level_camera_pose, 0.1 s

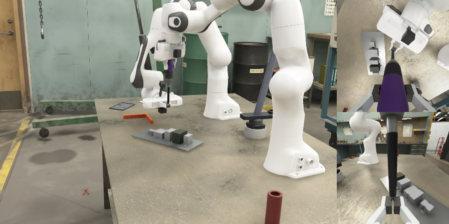R 2 463 1741, 40 0 -92, -92 0 -40, 3. L 10 270 1729, -1 100 1, 58 0 82, 37. Camera 1346, 0 27 96, 100 -1 0
R501616685540500408408500460003 L502567682499600501558500582037

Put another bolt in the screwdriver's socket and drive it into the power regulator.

R501615685540500408408500460006 L503568682499600501558500582000
